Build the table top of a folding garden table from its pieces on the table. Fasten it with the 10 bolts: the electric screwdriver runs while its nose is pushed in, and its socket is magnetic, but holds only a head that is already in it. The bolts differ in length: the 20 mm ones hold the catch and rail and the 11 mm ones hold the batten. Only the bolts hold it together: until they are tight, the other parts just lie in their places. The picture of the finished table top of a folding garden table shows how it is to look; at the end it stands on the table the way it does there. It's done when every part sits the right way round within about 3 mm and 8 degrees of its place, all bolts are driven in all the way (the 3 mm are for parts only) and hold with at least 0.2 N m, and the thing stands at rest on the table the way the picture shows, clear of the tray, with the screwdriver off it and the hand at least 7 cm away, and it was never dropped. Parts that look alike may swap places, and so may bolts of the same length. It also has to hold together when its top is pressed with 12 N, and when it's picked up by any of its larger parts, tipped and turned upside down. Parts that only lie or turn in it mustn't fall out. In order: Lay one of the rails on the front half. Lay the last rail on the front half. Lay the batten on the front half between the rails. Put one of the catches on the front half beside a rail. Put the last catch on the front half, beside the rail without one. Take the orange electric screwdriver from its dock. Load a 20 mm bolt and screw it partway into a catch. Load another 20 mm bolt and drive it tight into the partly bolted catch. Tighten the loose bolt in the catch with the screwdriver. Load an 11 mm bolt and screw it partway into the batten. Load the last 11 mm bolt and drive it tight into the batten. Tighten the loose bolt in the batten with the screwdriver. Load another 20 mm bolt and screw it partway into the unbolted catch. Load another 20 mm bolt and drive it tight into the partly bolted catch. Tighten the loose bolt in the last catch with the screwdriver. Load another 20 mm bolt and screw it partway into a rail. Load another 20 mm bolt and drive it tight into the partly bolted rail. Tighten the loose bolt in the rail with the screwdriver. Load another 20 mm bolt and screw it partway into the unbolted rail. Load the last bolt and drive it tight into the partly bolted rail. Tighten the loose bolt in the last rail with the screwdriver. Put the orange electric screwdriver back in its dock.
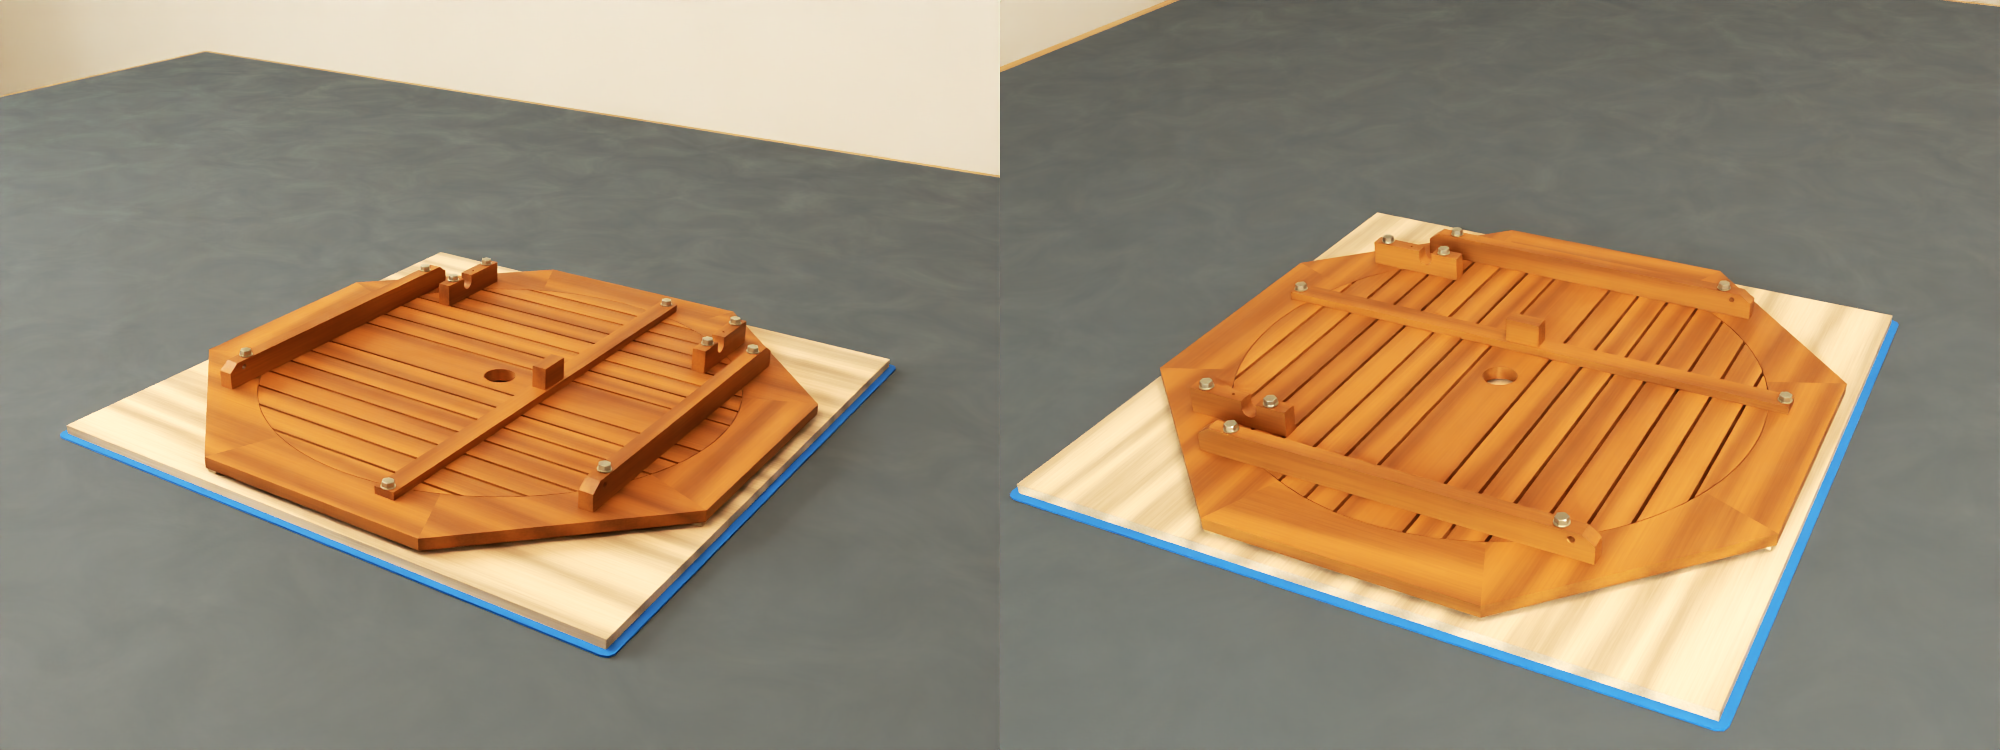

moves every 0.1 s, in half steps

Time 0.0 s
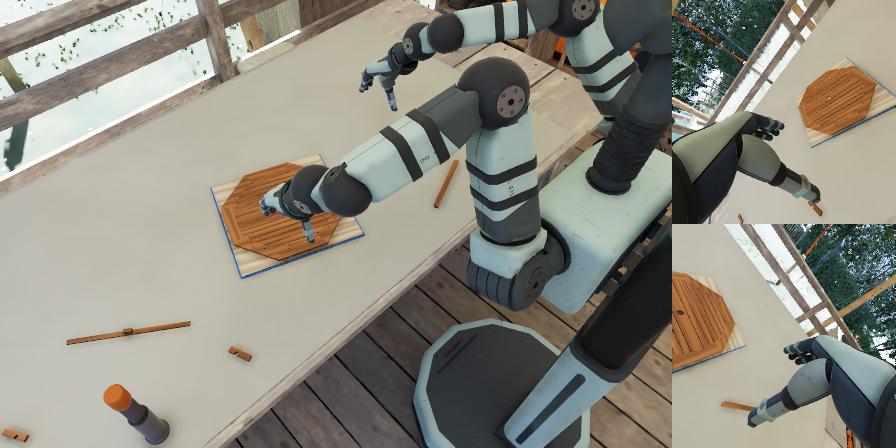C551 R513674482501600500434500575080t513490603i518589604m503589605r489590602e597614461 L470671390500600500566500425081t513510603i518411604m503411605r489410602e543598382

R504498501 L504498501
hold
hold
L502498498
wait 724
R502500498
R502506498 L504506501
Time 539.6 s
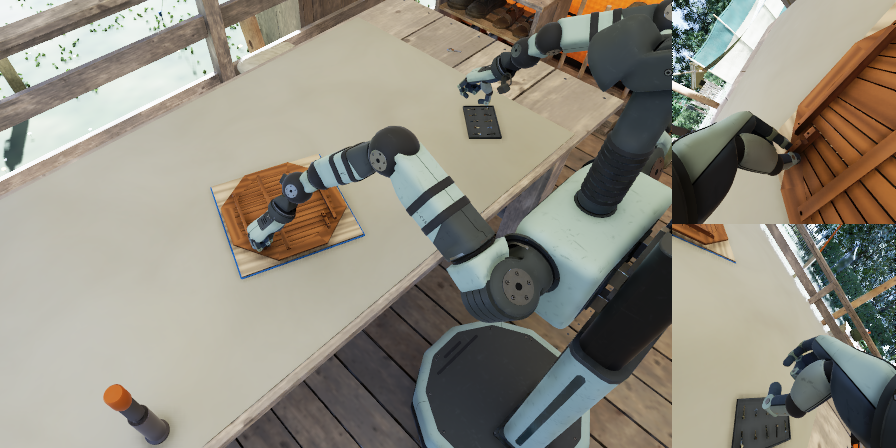C551 R581710522500600500422500563016t514519591i514560592m505536562r492534555e659632480 L442740428496600500591503541000t513470605i513454606m506463557r492465551e516649410

hold
hold
Lt501494498
hold
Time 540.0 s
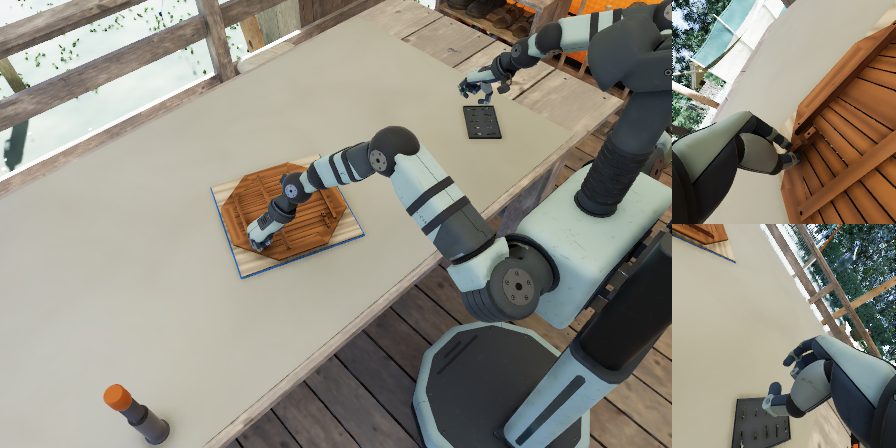C551 R581710522500600500422500563016t514519591i514560592m505536562r492534555e659632480 L442740428496600500591503541000t513470605i514454606m506463557r492465551e516649410

hold
hold
hold
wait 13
L500498498500500502500
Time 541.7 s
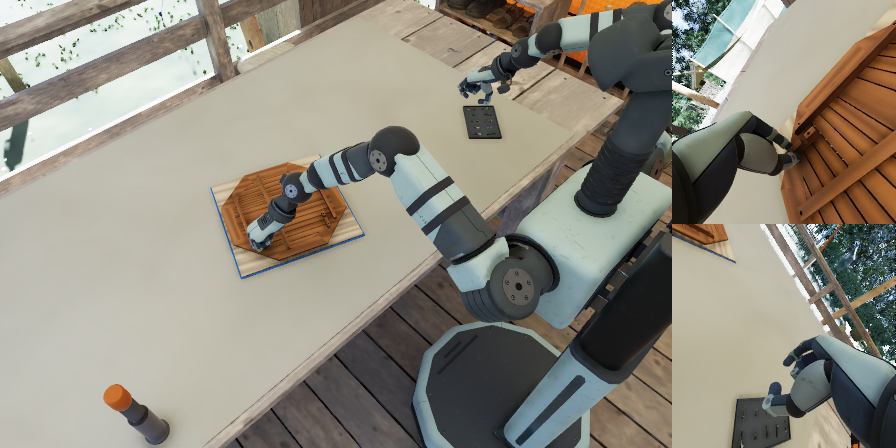C551 R581710522500600500422500563016t514519591i514560592m505536562r492534555e659632480 L442740428496600500591503541000t513470605i514454606m506463557r492465551e516649410

L500500498501500506500
L500502498503500506500
L500504498
L498504498
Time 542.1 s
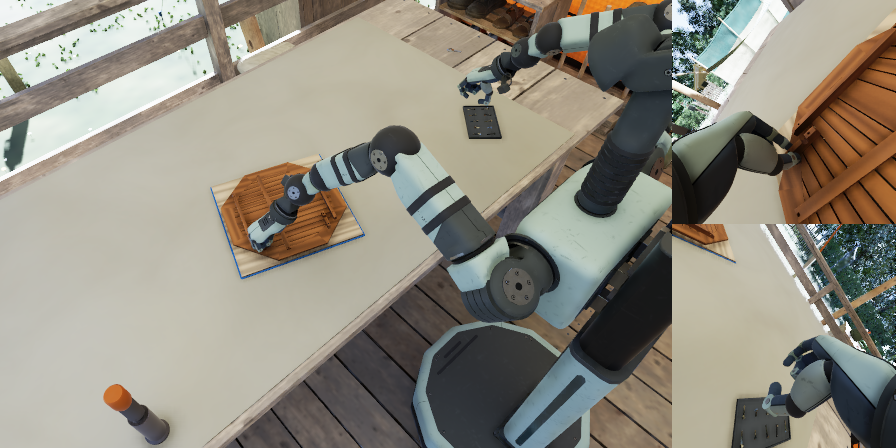C551 R581710522500600500422500563016t514519591i514560592m505536562r492534555e659632480 L442741428493600501591506541000t513470605i514454606m506463557r492465551e516649410

hold
L500500498500500502500
hold
L500500498500500500500
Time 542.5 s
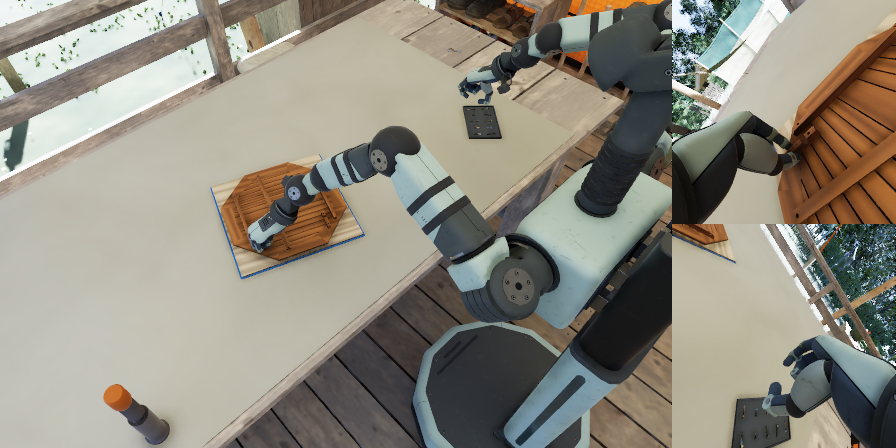C551 R581710522500600500422500563016t514519591i514560592m505536562r492534555e659632480 L442741428492600501591506541000t513470605i513454606m506463557r492465551e517650410

L500500498
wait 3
Lt500495499
hold
hold
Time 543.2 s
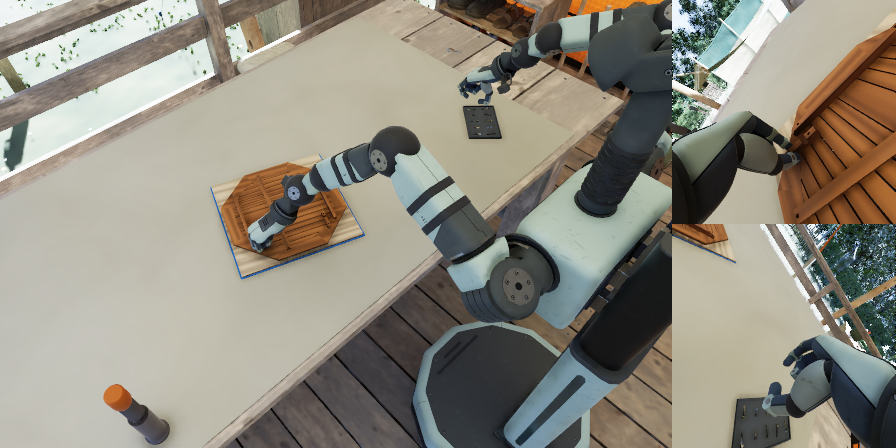C551 R581710522500600500422500563016t514519591i514560592m505536562r492534555e659632480 L442741428493600501591506541000t513470605i513454606m506463557r492465551e516650410

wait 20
L501498496
hold
L501498496
hold
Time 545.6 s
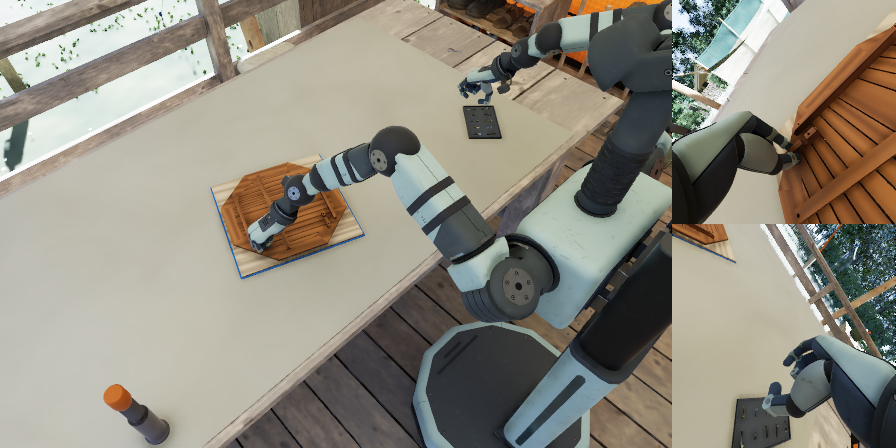C551 R581710522500600500422500563016t514519591i514560592m505536562r492534555e659632480 L442741428493600501591506541000t512470605i513454606m506463557r492465551e516649410

hold
hold
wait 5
Lt501494498
hold
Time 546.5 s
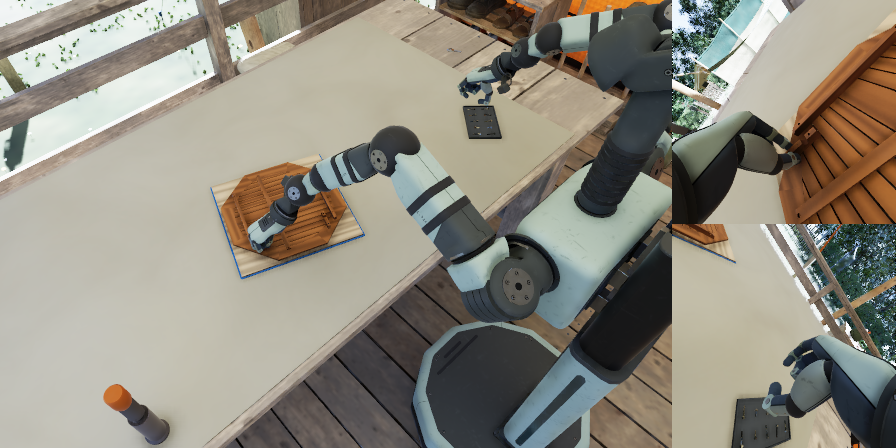C551 R581710522500600500422500563016t514519591i514560592m505536562r492534555e659632480 L442741428493600501591506541000t512470605i513454606m506463557r492465551e517649410

hold
hold
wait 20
L501500496502500498500
L501500496504498499500
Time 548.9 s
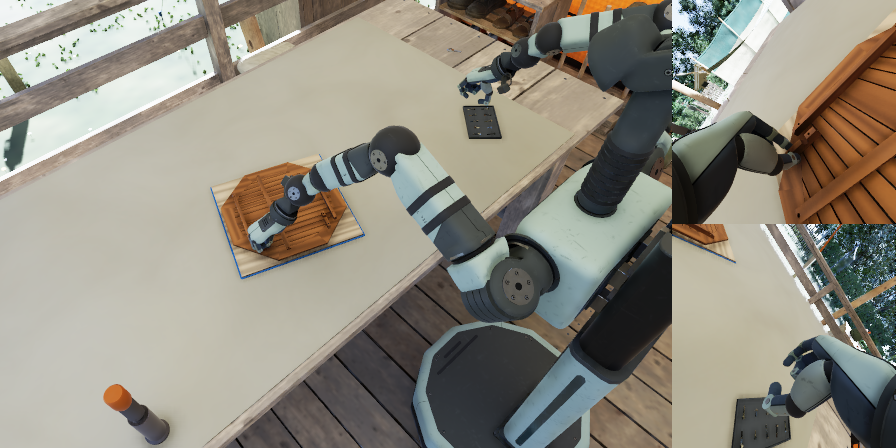C551 R581710522500600500422500563016t514519591i514560592m505536562r492534555e659632480 L442741427493600502591506542000t513470605i513454606m506463557r492465551e516649410

hold
hold
hold
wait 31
L500498500498500500500
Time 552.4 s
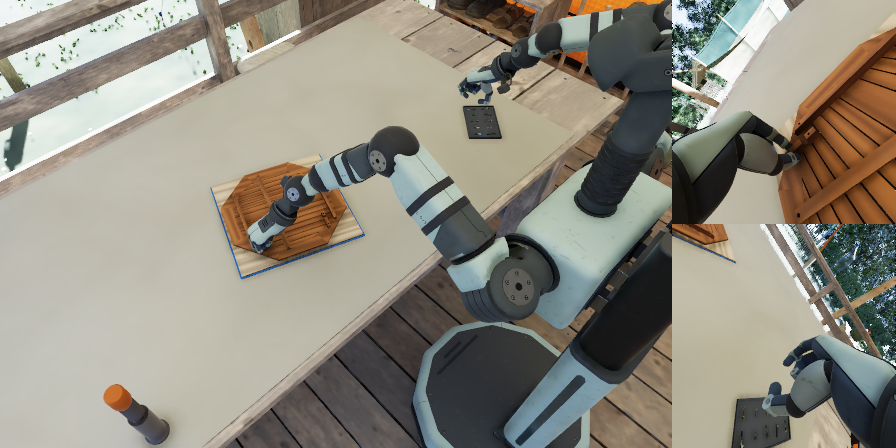C551 R581710522500600500422500563016t514519591i514560592m505536562r492534555e659632480 L442741427493600503590505542000t513470605i513454606m506463557r492465551e516649410

hold
L500498498
hold
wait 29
L500500498500500502500
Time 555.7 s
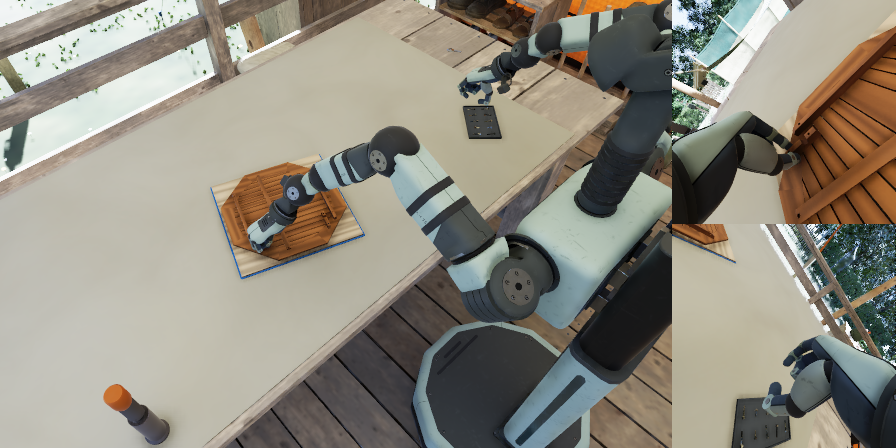C551 R581710522500600500422500563016t514519591i514560592m505536562r492534555e659632480 L442741427493600502590505542000t513470605i513454606m506463557r492465551e516649410

hold
hold
hold
hold
hold
hold
hold
hold
hold
hold
hold
hold
hold
hold
hold
hold
hold
hold
hold
hold
hold
hold
hold
hold
hold
hold
hold
hold
hold
hold
hold
hold
L502500498
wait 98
L500498498
hold
hold
hold
hold
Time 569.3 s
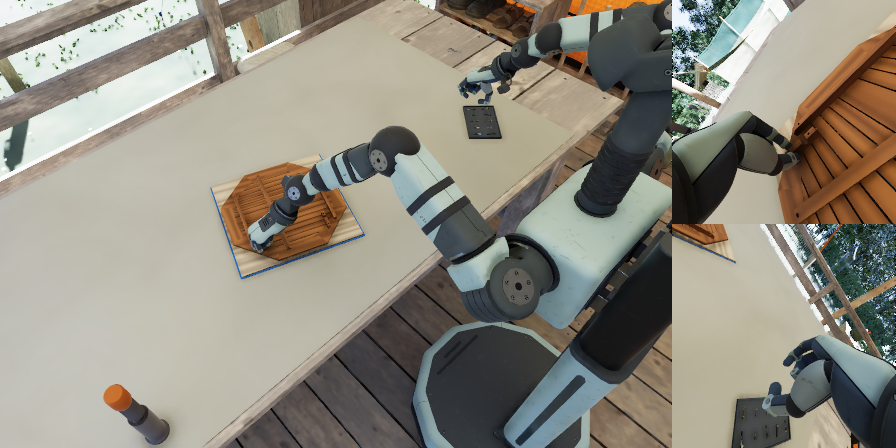C551 R581710522500600500422500563016t514519591i514560592m505536562r492534555e659632480 L442741428493600502590506542000t513469605i513454606m506463557r492465551e516649410

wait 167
L498500498
hold
L500498498
hold
hold
hold
hold
hold
hold
hold
hold
hold
hold
hold
hold
hold
hold
hold
hold
hold
hold
hold
hold
hold
hold
hold
hold
hold
hold
hold
hold
hold
hold
hold
hold
L501500496
hold
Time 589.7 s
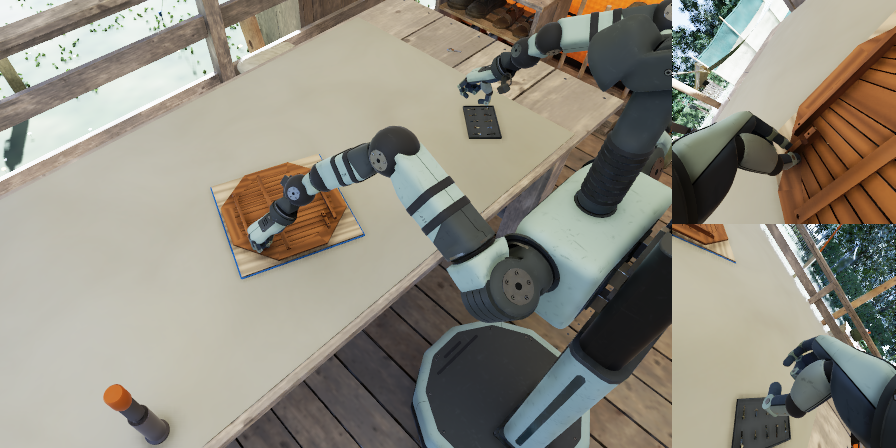C551 R581710522500600500422500563016t514519591i514560592m505536562r492534555e659632480 L442741427493600502590506542000t513470605i513454606m506463557r492465551e516649410

hold
hold
L500498498
hold
hold
hold
hold
hold
hold
hold
hold
hold
hold
hold
hold
hold
hold
hold
hold
hold
hold
hold
hold
hold
hold
hold
hold
hold
hold
hold
hold
hold
L502500496
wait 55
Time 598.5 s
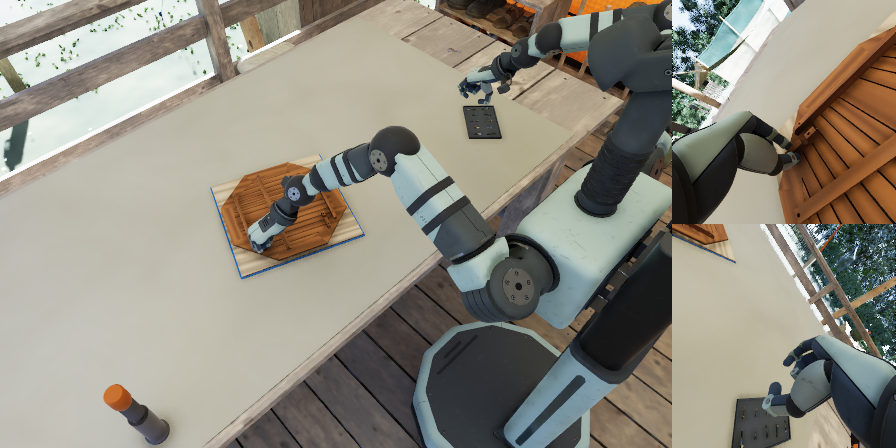C551 R581710522500600500422500563016t514519591i514560592m505536562r492534555e659632480 L442741427493600502590506542000t513469605i513454606m506463557r492465551e516649410

L500500500
hold
hold
hold
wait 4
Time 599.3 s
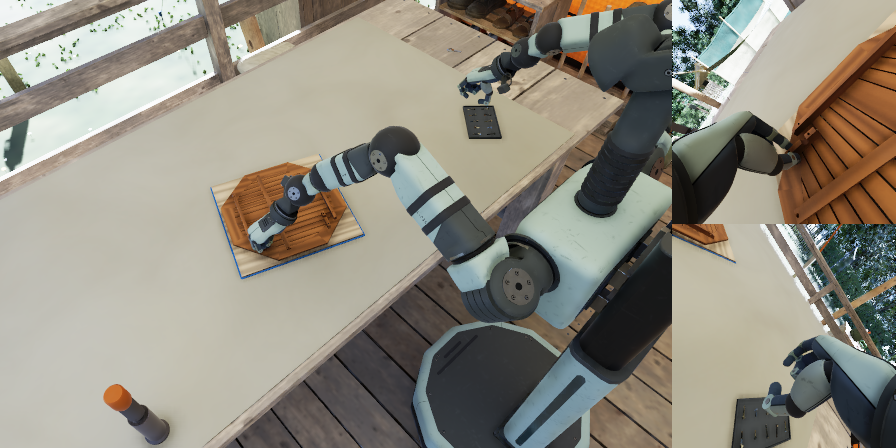C551 R581710522500600500422500563016t514519591i514560592m505536562r492534555e659632480 L442741428493600502590506542000t512469605i513454606m506463557r492465551e516649410

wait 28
Lt501497499i501503499
Lt500499500i500501500
Lt500501500i500499500
hold
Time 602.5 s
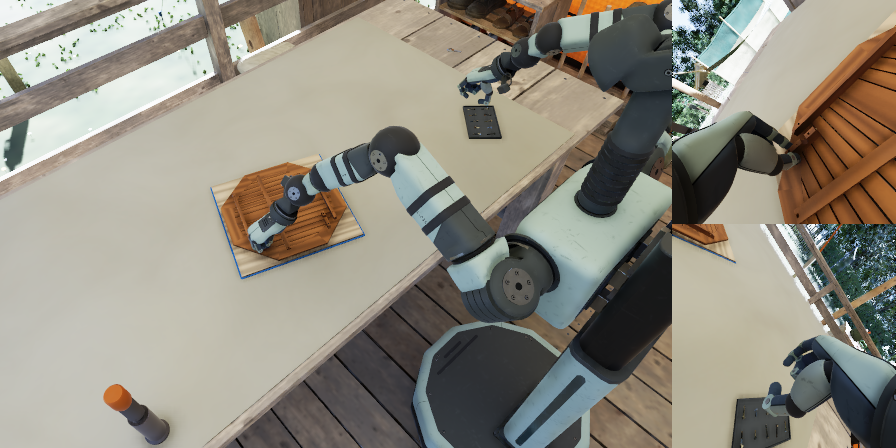C551 R581710522500600500422500563016t514519591i514560592m505536562r492534555e659632480 L442741428492600502590506542000t512470605i513452606m506463557r492465551e516649410

Lt500502500i500500499
Lt500502500i500499500
Lt500506500i499495500
L502500498t500510500i499491499m500500502r500501502
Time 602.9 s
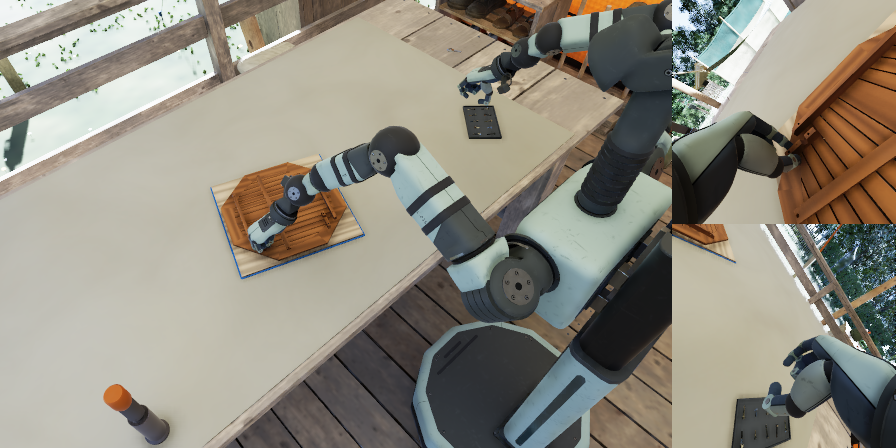C551 R581710522500600500422500563016t514519591i514560592m505536562r492534555e659632480 L442741428493600502590506542004t512472604i513449606m506463557r492465551e516649410

Lt500510500i499493499m500500504r500501503
Lt501509500i500496500m500500502r500501504
Li500499500m500500502
Lm500500502
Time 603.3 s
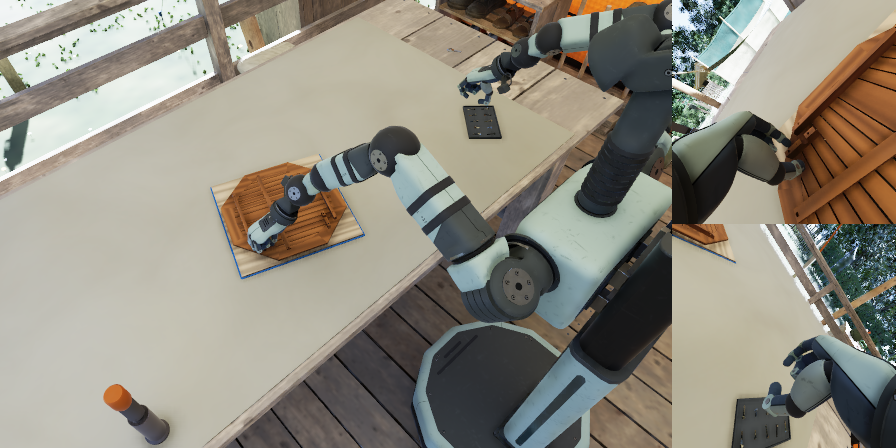C551 R581710522500600500422500563016t514519591i514560592m505536562r492534555e659632480 L442741428493600502590506542015t513481604i513444605m506463561r492466555e516649410

Lt500502500r500500501
hold
Lt500501500
Lt500500501
hold
Lt500499501
Lt499499500
Lt499498500
hold
hold
Lt500498500
hold
Lt500497500
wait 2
Lt499498499
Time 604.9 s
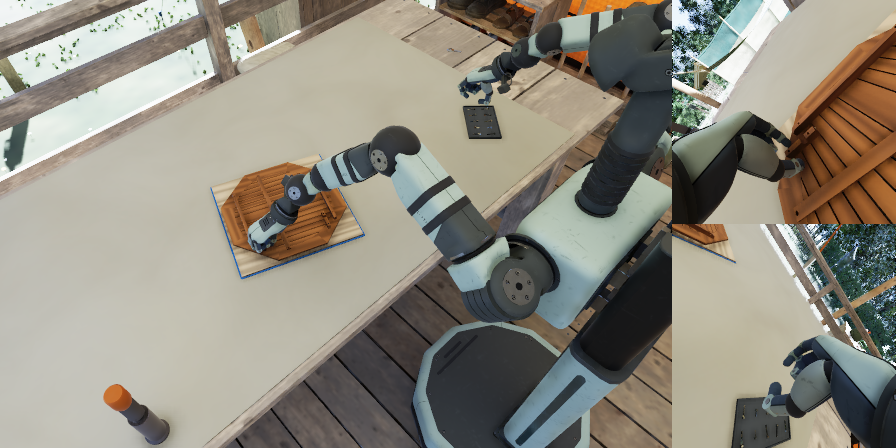C551 R581710522500600500422500563016t514519591i514560592m505536562r492534555e659632480 L442741428493600502590506542012t513478605i513444605m506463562r492466555e516649410

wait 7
Lt500501500
hold
hold
hold
hold
Lt500501501
hold
hold
L500502498t500502500
hold
hold
hold
hold
Lt501502501
hold
Lt501503501
hold
hold
hold
hold
hold
hold
Lt500503500
hold
hold
hold
hold
hold
hold
Lt501503500
hold
hold
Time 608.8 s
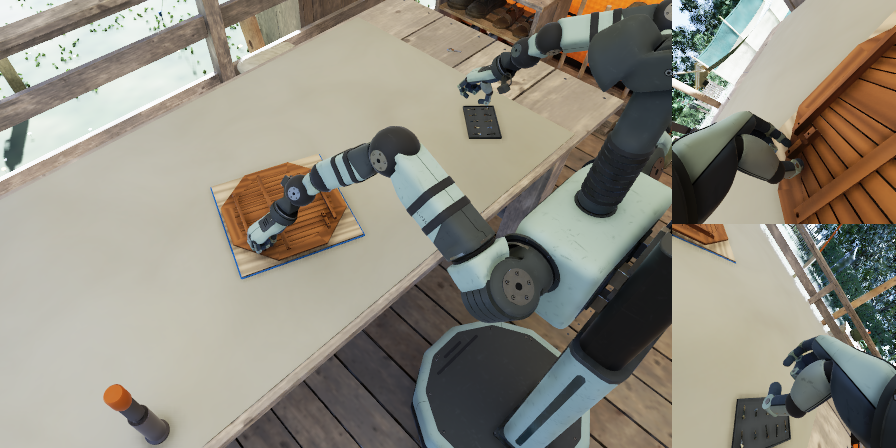C551 R581710522500600500422500563016t514519591i514560592m505536562r492534555e659632480 L442741428493600502590506542013t513479604i513444605m506463562r492466555e516649410

Lt500503501
hold
hold
hold
hold
Lt500502501
hold
hold
L500502498
hold
hold
hold
hold
Lt499502500
hold
hold
hold
Lt500502500
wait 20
Lt500501500
hold
hold
hold
Lt499501500
hold
hold
hold
Lt500501501
hold
hold
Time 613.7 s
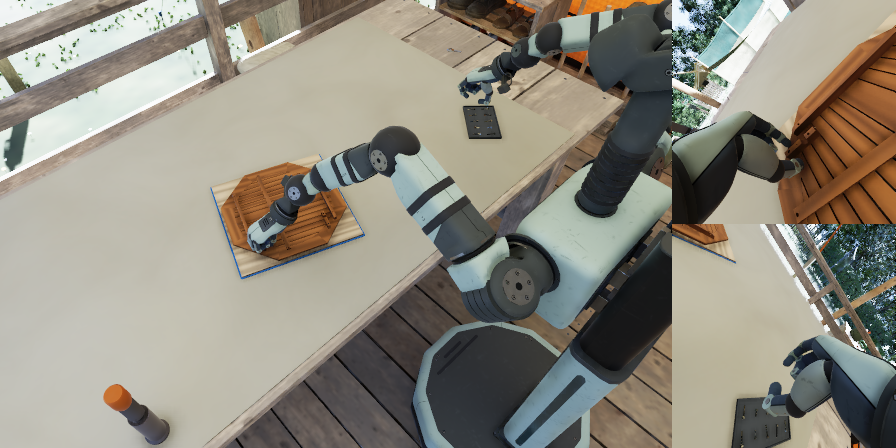C551 R581710522500600500422500563016t514519591i514560592m505536562r492534555e659632480 L442741428493600502590506542012t513478605i513444605m506463562r492466555e516649410

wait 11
Lt500502499
hold
hold
Lt499501500
hold
Lt499501501
hold
hold
hold
hold
hold
hold
hold
hold
hold
Lt500501501
hold
hold
hold
hold
hold
hold
Lt500501499
hold
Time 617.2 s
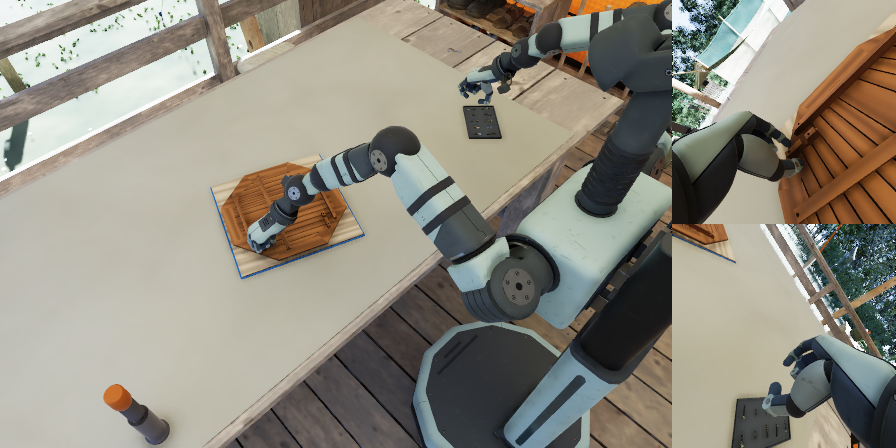C551 R581710522500600500422500563016t514519591i514560592m505536562r492534555e659632480 L442741428493600502590506542012t513478605i513444605m506463562r492466555e516649410

hold
Lt499501500
hold
hold
hold
hold
hold
hold
Lt500501501
hold
hold
hold
hold
Lt499501500
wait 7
L500500498
L500494498
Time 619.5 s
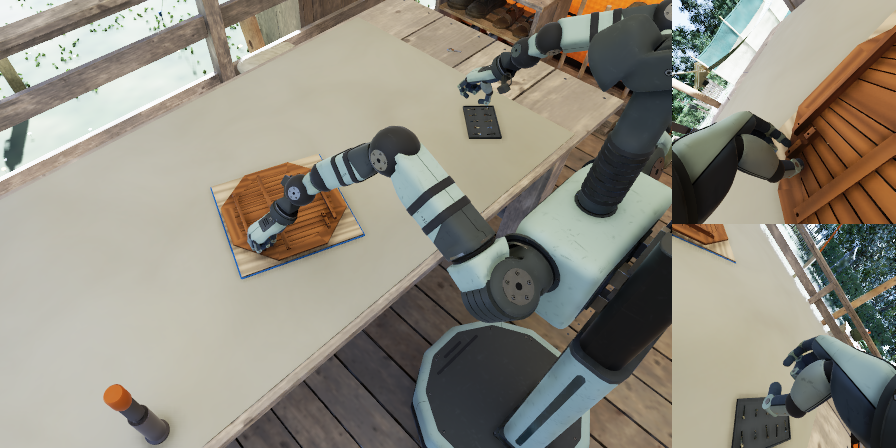C551 R581710522500600500422500563016t514519591i514560592m505536562r492534555e659632480 L442741428493600502590506542012t512478605i513444605m506463562r492466555e516649410

L501482496
L501466496t500499500
L500454498
L500448498
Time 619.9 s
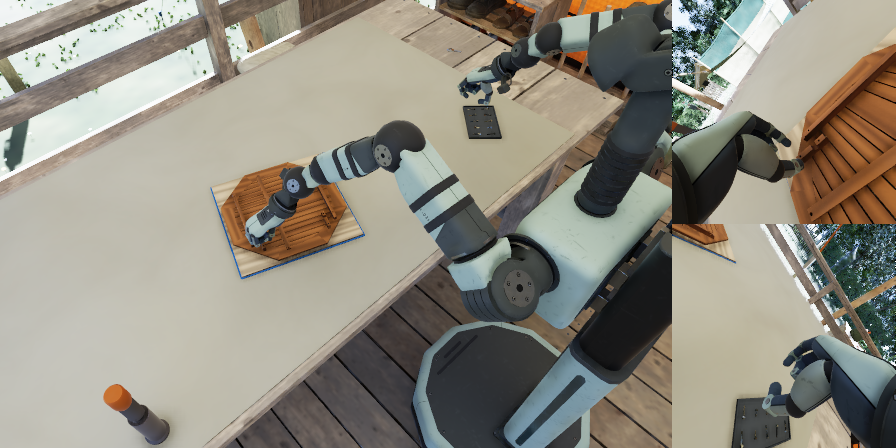C551 R581710522500600500422500563016t514519591i514560592m505536562r492534555e659632480 L442734428492600502590506542012t512478605i513444605m506463562r492466555e518645409

L498450498
L500464498
L500478498t500499500
hold
